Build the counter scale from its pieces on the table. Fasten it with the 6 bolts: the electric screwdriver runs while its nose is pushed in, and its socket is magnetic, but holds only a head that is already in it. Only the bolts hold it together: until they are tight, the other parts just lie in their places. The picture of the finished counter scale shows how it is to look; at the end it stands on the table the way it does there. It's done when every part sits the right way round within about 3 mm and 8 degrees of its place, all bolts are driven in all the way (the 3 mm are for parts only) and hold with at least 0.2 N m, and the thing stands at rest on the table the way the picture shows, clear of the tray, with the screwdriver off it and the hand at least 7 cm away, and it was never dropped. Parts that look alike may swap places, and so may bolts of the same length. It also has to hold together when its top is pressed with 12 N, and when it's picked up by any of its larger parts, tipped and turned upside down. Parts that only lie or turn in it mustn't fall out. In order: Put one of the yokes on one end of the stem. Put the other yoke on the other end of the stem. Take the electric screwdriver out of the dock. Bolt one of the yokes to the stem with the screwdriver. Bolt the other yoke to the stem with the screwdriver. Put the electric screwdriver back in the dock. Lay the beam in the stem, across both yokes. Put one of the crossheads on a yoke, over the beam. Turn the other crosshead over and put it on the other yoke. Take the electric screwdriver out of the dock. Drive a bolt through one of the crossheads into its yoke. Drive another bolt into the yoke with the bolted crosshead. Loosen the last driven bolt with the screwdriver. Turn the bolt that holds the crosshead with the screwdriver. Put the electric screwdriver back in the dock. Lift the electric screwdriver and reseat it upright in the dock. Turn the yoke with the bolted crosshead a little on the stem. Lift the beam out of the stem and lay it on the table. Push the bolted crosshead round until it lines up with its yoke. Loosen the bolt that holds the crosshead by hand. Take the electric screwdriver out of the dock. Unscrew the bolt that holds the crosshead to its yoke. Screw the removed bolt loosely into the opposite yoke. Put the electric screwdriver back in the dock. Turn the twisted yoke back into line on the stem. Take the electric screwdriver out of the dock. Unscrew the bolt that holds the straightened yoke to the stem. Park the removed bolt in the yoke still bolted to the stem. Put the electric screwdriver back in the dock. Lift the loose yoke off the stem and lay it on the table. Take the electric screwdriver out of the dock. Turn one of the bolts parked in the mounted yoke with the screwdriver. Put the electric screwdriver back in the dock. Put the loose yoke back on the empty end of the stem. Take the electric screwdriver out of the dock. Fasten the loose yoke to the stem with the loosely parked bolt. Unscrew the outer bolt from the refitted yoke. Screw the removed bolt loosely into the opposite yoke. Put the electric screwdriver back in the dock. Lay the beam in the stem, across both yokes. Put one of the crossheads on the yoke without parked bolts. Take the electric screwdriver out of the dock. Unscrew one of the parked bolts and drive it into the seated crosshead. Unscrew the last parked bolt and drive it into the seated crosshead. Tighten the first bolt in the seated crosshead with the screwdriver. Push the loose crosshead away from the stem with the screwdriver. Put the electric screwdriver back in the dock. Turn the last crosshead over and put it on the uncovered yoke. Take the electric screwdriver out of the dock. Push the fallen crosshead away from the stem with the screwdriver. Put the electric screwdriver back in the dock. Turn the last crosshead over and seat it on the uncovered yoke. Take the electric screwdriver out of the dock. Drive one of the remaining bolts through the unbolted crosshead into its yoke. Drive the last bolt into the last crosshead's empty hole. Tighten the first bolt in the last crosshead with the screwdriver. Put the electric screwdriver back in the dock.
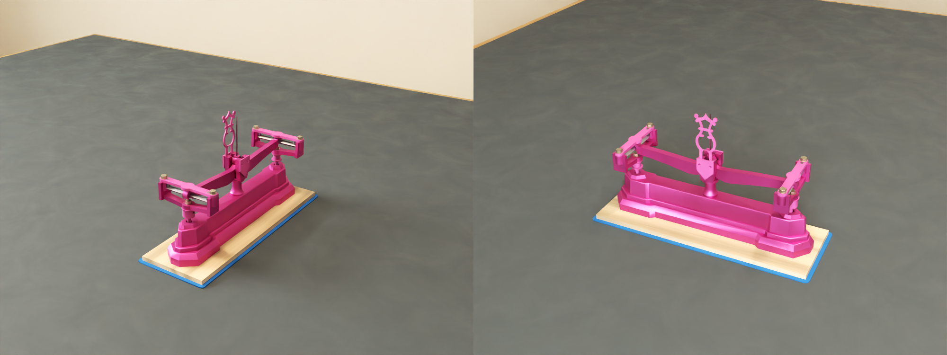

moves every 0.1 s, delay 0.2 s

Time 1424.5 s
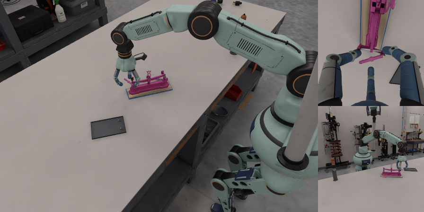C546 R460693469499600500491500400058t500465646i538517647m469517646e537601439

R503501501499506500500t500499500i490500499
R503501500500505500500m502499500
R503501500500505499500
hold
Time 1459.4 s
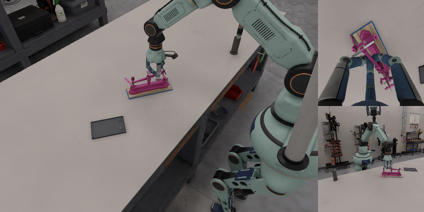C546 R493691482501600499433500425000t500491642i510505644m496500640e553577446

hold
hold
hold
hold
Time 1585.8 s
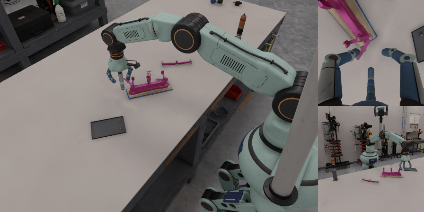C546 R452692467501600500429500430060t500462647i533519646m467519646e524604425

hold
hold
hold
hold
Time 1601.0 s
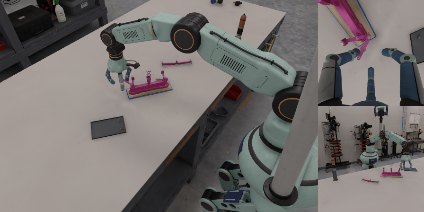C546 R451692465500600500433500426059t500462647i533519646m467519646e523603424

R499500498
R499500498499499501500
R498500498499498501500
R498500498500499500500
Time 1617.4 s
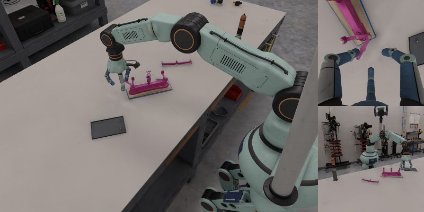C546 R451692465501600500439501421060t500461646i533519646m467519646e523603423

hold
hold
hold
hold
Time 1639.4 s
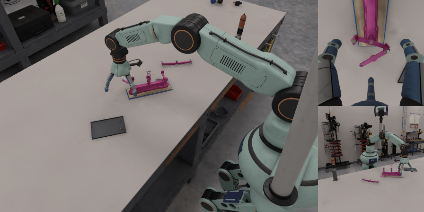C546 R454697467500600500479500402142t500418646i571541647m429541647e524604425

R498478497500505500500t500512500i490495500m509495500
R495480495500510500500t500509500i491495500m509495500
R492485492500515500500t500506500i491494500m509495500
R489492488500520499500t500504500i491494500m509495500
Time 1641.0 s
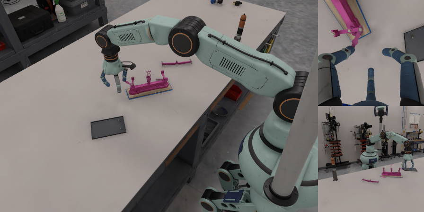C546 R447691460501600501440501420062t500449646i528516645m472516645e521605421

Rt500525494i493496497m507496497
Rt500507502i527518514m474517513
Rt500507502i526518513m474518513
Rt500511501i522514508m478514508
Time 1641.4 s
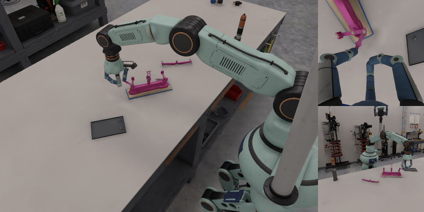C546 R448691462501600501440502420022t500457645i507502635m493502635e522605422

Rt500516499
Rt500519498m496502501
Rt500520496
Rt500520495
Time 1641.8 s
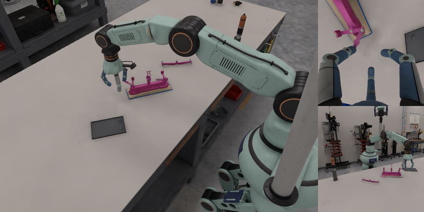C546 R448690461501600502440502420064t500452649i531518646m469518646e521605421

Rt500521495
Rt500522495
Rt500522495
Rt500523495
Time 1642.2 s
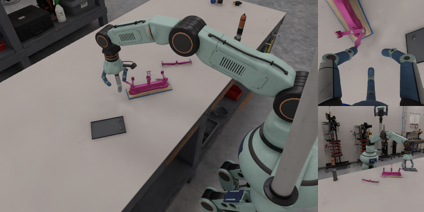C546 R448691462501600502440502420064t500456647i532519646m467519647e521605421

Rt500524495
Rt500525495
Rt500526494
Rt500527494
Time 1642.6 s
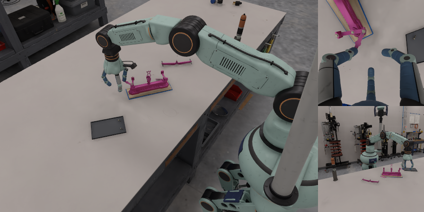C546 R448691462501600502440502420064t500456647i532519646m467519647e521605421

Rt500527493
Rt500528493
Rt500528493
Rt500529492
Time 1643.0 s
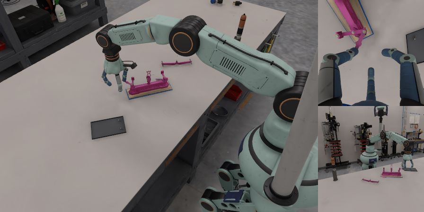C546 R448691462501600502440502420063t500458647i532519646m467519647e521605421

Rt500529492
Rt500530492
hold
Rt500530491
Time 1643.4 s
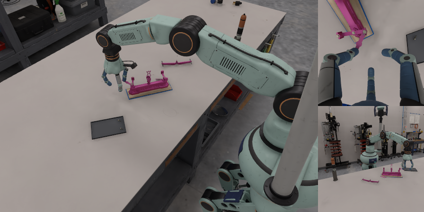C546 R449691462501600502440503420062t500459647i532519646m467519647e522605422

hold
hold
Rt500529491
hold
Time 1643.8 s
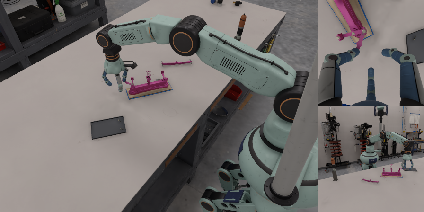C546 R449691462502600502440503420061t500461647i532519646m467519647e522605421

hold
Rt500529490
hold
hold
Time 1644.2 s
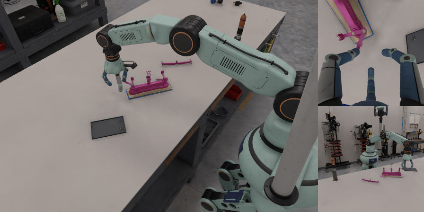C546 R449691462502600502440503420061t500461647i532519646m467519647e522605421

hold
hold
hold
Rt500496502
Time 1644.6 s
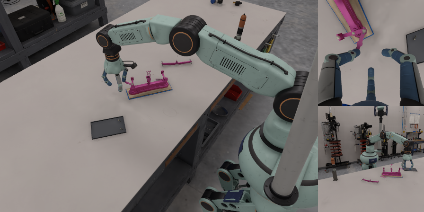C546 R448691462501600502440502420056t500467645i532519646m467519647e521605421

Rt500478508
Rt500477507
Rt500486503
hold
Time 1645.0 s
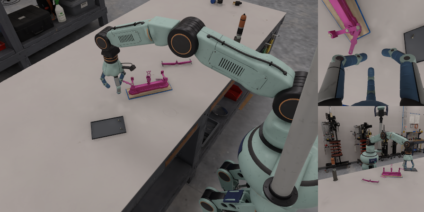C546 R447692460500600500440500420053t500472645i532519646m467519647e521605421

hold
hold
hold
hold
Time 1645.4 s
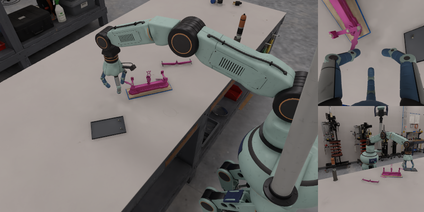C546 R447692460500600500440500420059t500463646i532519646m467519647e521605421

hold
hold
hold
hold
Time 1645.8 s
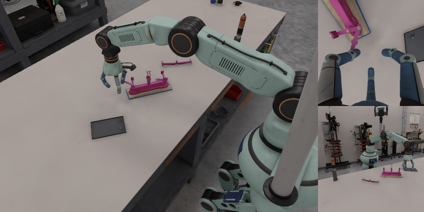C546 R447692460500600500440500420059t500463646i532519646m467519647e521605421

hold
hold
hold
hold
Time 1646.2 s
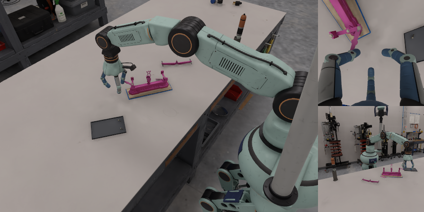C546 R447692460500600500440500420059t500463646i532519646m467519647e521605421

hold
hold
hold
hold
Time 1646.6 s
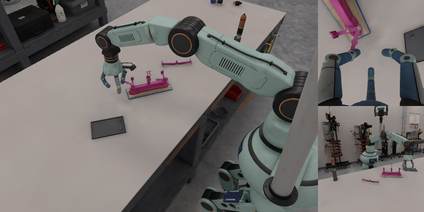C546 R447692460500600500440500420059t500463646i532519646m467519647e521605421

hold
hold
hold
hold
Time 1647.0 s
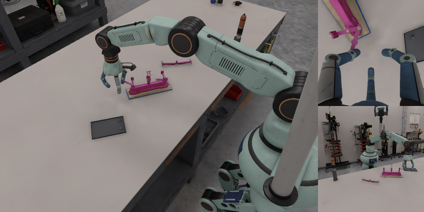C546 R447692460500600500440500420059t500463646i532519646m467519647e521605421

hold
hold
hold
hold
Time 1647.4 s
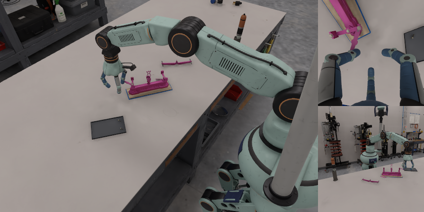C546 R447692460500600500440500420059t500463646i532519646m467519647e521605421

hold
hold
hold
hold
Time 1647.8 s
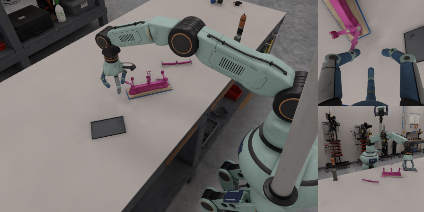C546 R447692460500600500440500420059t500463646i532519646m467519647e521605421

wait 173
R500498500
R500496500
R500495500
R500492500
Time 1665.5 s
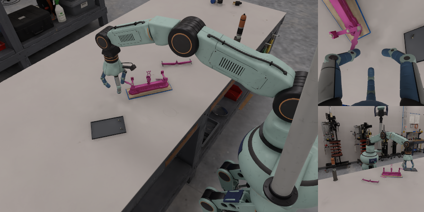C546 R447692460500600500440500420059t500463646i532519646m467519647e521605421

R500488501
R500485501
R500483500t500497500i503501500m498501499
R502482501500498500500t500494501i505503501m496502500
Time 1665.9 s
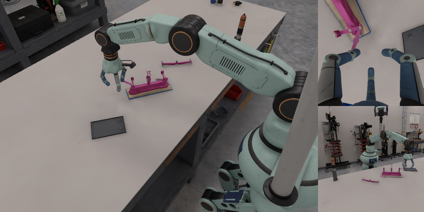C546 R447687460500600500440500420059t500463646i532519646m467519647e522603421

R505484503500495500500t500497500i503501500m498501500
R509487507500492500500t500487500i511506500m489506500
R513493510500488500500t500497500i502501500m498501500
R515496512500485500500t500489500i510506500m489506500
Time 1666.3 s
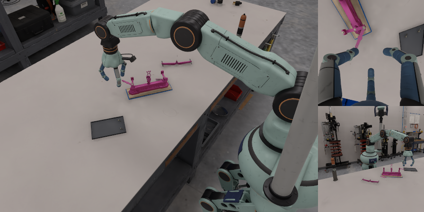C546 R449680461500600500444500417068t500458647i536521647m464521647e524598421

R517499513500483500500t500489500i504502500m496502500
R517500512500484500500t500487500i512507500m488507500
R516501510500486499500t500487500m492505500
R511500507500489500500i512507500m489507500
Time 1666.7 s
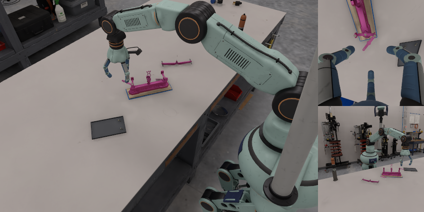C546 R454679466500600500462500407088t500446647i544525647m455526647e527593423

R507500505500493500500t500483500i518510500m482510500
R504500503i517510499m482510499
R502500501500499500500t500491500i511507499m488507499
Rt500494499
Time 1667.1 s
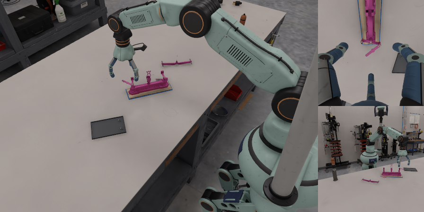C546 R460679469500600500479500402131t500426647i564536647m437537648e530590425

Rt500497499
hold
hold
hold
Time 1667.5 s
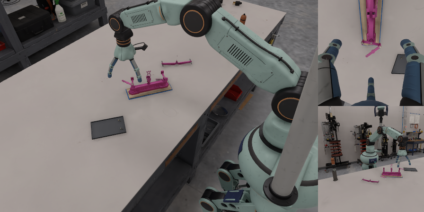C546 R460679470500600500479500402142t500418646i571541646m429541646e530589425

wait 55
R499500500500501500500t500507500i494496500m506496500
R499500500500504500500t500513500i489494500m511494500
R498500500500508500500t500512500i490494500m510494500
R496500500500513500500t500509500i490494500m509495500
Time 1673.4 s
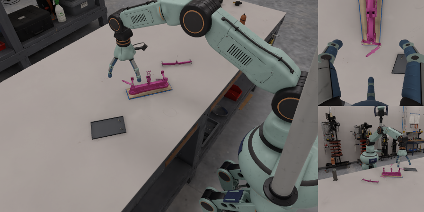C546 R460679470500600500477500403133t500426646i564537647m435537647e530590425

R495500501500519499500t500506500i490494500m510494500
R494500501500524500500t500504500i490494500m510494500
R493501501500527500500t500505500i490494500m510494500
R493501502500528500500t500506500i490494500m510494500
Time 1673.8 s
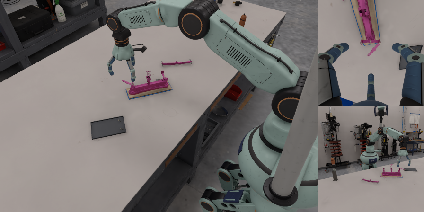C546 R458679470500600500451500413107t500436647i552530647m448530647e529592425

R492502502500528500500t500508500i490494500m510494500
R493502502500525500500t500509500i490494500m510494500
R494501501500520500500t500509500i490494500m510494500
R496501501500514500500t500509500i489494500m511494500
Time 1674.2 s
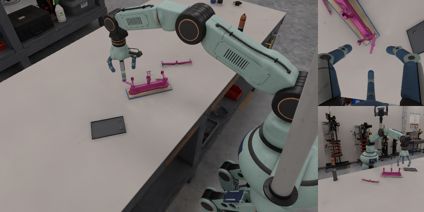C546 R455679470500600500422500437085t500444647i541524647m458524647e527596425

R497501500500509500500t500510500i489494500m511494500
Rt500512500i489494500m511494500
R499500500500501500500t500512500i494496500m510494500
Rt500512500i495497500m505497500
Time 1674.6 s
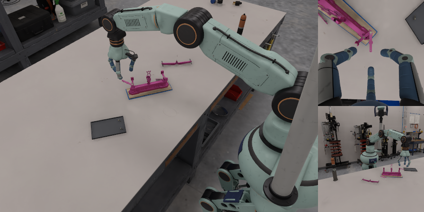C546 R453680471500600500412500453054t500458647i527516647m473516647e526600426

Rt500512500i496498500m504498500
Rt500501500i497498499m504498499
Rt500509497i485492494m514492494
Rt500517493i476486487m523487487
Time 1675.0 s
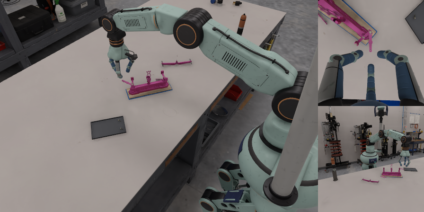C546 R453680471501600500412500453037t500471647i522513647m478512647e526600426

Rt500520491i476486485m523487485
Rt500497503i512507505m488507505
Ri515511508m485511508
hold
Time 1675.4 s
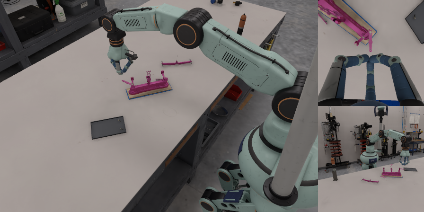C546 R453680471500600500412500453003t500486641i507502640m493502639e526600426

hold
hold
hold
hold
hold
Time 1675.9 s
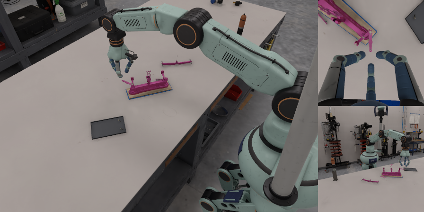C546 R453680471500600500412500453031t500476647i520512646m480512646e526600426

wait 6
R500502500
R500505500
R500506501
R500506501
R500505500
R500505499
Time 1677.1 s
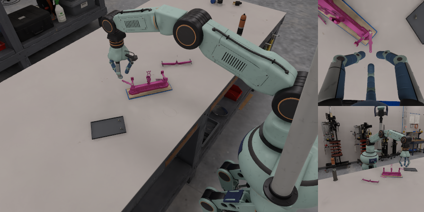C546 R453682471501600500412500453031t500476647i520512646m480512646e525602426

R500506500
R500506500
R501506500
R501506500
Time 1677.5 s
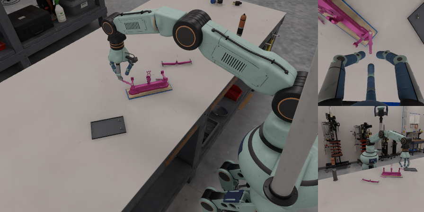C546 R453684471500600500412500453031t500476647i520512646m480512646e525603426

R501506500
R500506500
R500505500
R500505500
